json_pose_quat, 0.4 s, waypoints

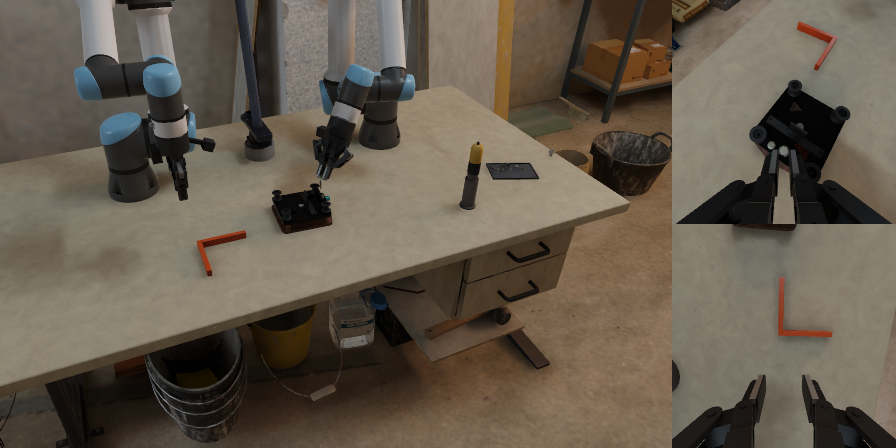R 431 -327 961, 0 0 -100, 100 0 0, 40. L 386 74 891, 26 -49 -83, -87 -50 3, 11. Camera 1672 -469 1715, -74 33 -59, 40 91 1
{"right": {"position": [0.431, -0.327, 0.961], "rotation": [0.000, -0.707, -0.707, 0.001], "gripper": 0.040}, "left": {"position": [0.386, 0.074, 0.891], "rotation": [0.155, 0.831, -0.476, 0.242], "gripper": 0.011}}

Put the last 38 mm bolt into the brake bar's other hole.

{"left": {"position": [0.387, 0.076, 0.877], "gripper": 0.000}}
